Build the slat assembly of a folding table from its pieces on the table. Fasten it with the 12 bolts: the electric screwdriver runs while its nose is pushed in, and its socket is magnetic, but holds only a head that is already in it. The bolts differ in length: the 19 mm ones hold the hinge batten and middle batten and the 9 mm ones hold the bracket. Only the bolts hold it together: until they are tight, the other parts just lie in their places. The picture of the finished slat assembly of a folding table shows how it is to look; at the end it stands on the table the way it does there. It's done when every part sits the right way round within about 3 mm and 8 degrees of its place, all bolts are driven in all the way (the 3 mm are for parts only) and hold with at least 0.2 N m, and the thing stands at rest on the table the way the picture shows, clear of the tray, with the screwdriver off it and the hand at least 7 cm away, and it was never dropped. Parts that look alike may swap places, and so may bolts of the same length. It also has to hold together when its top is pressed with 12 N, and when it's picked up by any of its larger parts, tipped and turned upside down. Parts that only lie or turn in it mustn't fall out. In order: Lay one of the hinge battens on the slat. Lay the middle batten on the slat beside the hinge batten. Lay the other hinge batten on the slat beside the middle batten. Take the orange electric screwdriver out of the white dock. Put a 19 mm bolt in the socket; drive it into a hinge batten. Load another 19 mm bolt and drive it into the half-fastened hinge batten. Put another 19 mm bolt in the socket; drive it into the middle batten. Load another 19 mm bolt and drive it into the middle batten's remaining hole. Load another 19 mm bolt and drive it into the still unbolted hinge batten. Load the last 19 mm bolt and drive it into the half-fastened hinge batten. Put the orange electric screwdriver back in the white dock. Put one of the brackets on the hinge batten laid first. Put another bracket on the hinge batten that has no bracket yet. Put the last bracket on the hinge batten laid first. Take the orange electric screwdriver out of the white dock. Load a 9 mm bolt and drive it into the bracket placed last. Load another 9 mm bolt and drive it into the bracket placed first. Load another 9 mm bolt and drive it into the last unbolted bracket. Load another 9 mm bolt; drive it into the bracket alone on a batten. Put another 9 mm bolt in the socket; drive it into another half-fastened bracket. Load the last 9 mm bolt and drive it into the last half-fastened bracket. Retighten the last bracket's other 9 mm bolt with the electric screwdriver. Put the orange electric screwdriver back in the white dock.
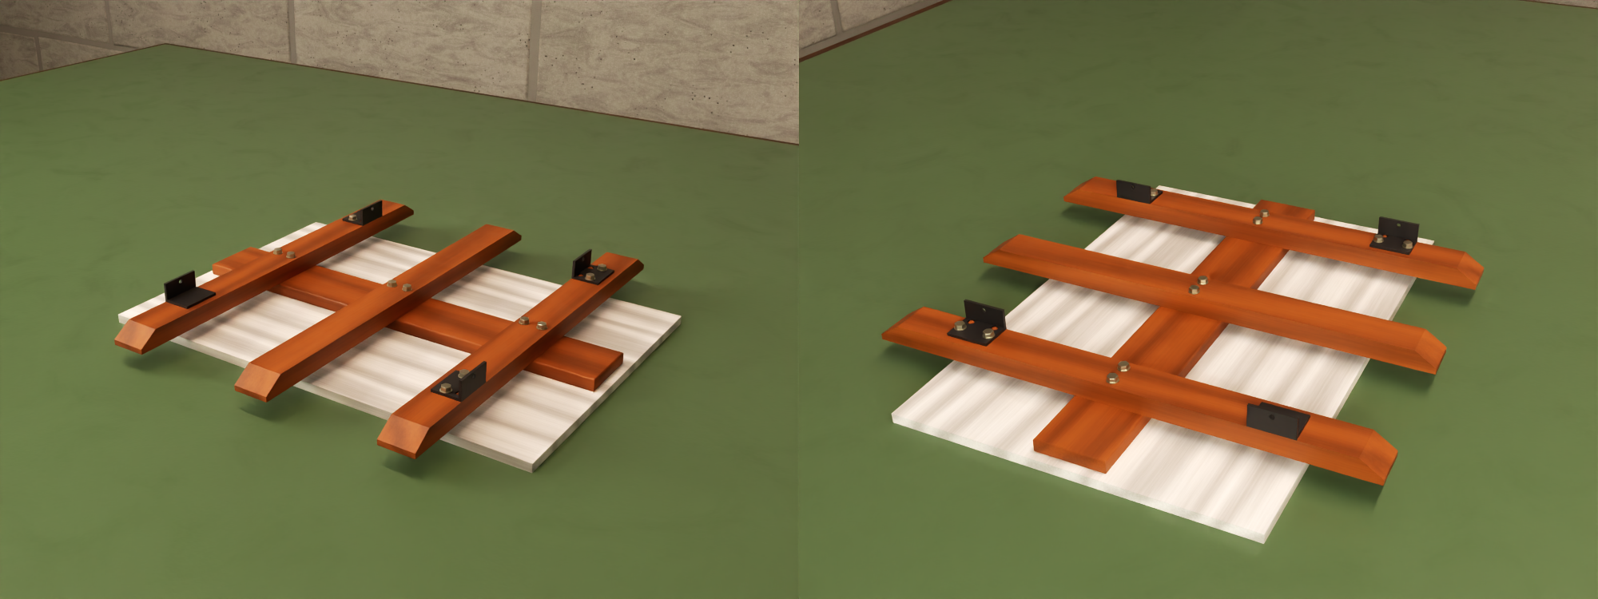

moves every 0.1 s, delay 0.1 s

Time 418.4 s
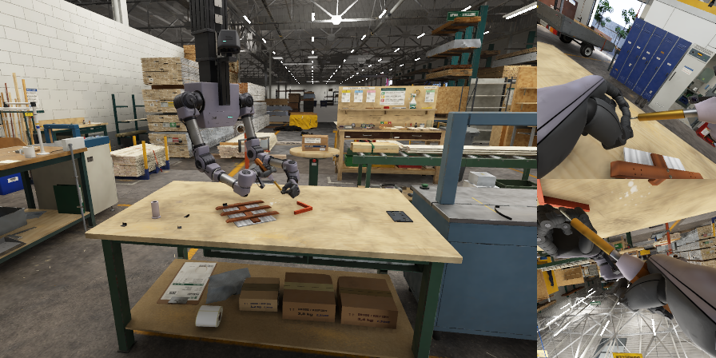C515 R508583648581453536490549587000t535563604i521537569m505536569r489531565l475529562e410580658 L519620635432539438437512576000t516457608i521450609m505455565r488458558l472460553e478581734

Ri500507489m501510489r500510488l499509486
Ri500507489m501510489r500510488l499509486 Lm500500499
Ri500507489m501510489r500510488l499509486 L500499500
Ri500507489m501510489r500510488l499509486
Ri500507489m501510489r500510488l499509486
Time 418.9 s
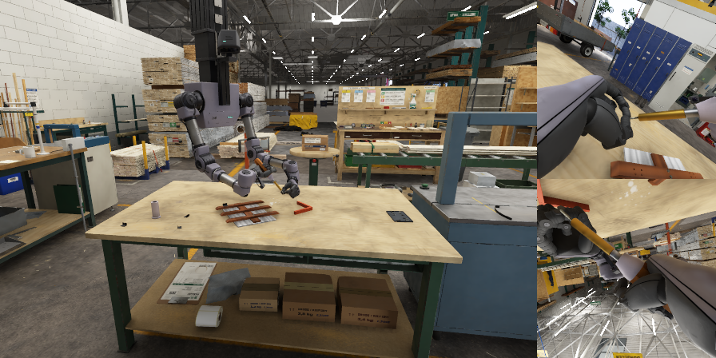C515 R508583648581453536490549587000t535563604i521537569m505536569r489531565l475529562e410580658 L519620635432539438437512576000t516457607i521450609m505455563r488457556l472459551e478581734

Ri500507489m501510489r500510488l499509486
Ri500507489m501510489r500510488l499509486
Ri500507489m501510489r500510488l499509486
Ri500507489m501510489r500510488l499509486
Ri500507489m501510489r500510488l499509486
Ri500507489m501510489r500510488l499509486
Ri500507488m501510489r500510488l499509486
Ri500507488m501510489r500510488l499509486
Ri500507489m501510489r500510488l499509486
Ri500507489m501510489r500510488l499509486
Ri500507489m501510489r500510488l499509486
Ri500507489m501510489r500510488l499509486
Ri500507489m501510489r500510488l499509486
Ri500507489m501510489r500510488l499509486
Ri500507489m501510489r500510488l499509486
Ri500507489m501510489r500510488l499509486
Ri500507489m501510489r500510488l499509486
Ri500507489m501510489r500510488l499509486
Ri500507489m501510489r500510488l499509486
Ri500507489m501510489r500510488l499509486
Ri500507488m501510489r500510488l499509486
Ri500507488m501510489r500510488l499509486
Ri500507489m501510489r500510488l499509486
Ri500507489m501510489r500510489l499509486
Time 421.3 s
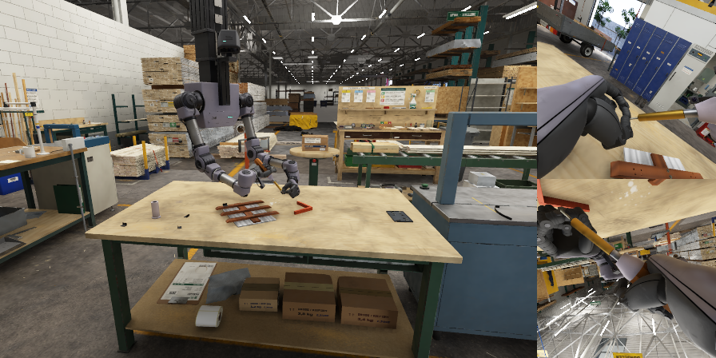C515 R508583648581453536490549587000t535563604i521537569m505536569r489531565l475529562e410580658 L519620635432539438437512576000t516457607i521450609m505455563r488457556l472459551e478581734

Ri500507489m501510489r500510489l499509486
Ri500507489m501510489r500510488l499509486
Ri500507489m501510489r500510488l499509485
Ri500507489m501510489r500510488l499509485
Ri500507489m501510489r500510488l499509486
Ri500507489m501510489r500510488l499509486
Ri500507489m501510489r500510488l499509486
Ri500507489m501510489r500510488l499509486 Lt500498499i500501499m500501503r500501502l500501502
Ri500507489m501510489r500510488l499509486 Lt500504500i501496500m500502507r500503506l500501504
Ri500507489m501510489r500510488l499509486 Lt500508501i501492501m500500508r500501507l501503506
Ri500507489m501510489r500510488l499509486 Lm500499507r500501506l500501505
Ri500507489m501510489r500510488l499509486 Lt499507501m500500505r500501505l500501504
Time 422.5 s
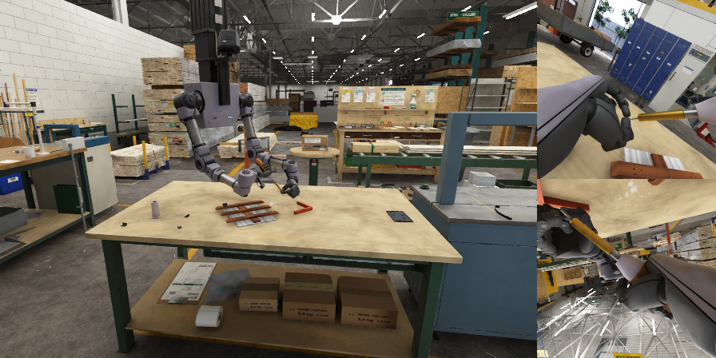C515 R508583648581453536490549587000t535563604i521537569m505536569r489531565l475529562e410580658 L519620635432539438437512576000t516462608i522444609m505456570r489459562l473462556e478581734

Ri500507488m501510489r500510488l499509486 Lt499503500l500500503
Ri500507488m501510489r500510488l499509486 Lt500501500
R499497501i500507489m501510489r500510488l499509486 L502500501m500500501
R492489503500501501500i500507489m501510489r500510488l499509486 L512500507501500499500
R483485504501502503500i500507489m501510489r500510488l499509486 L524500515503500498500
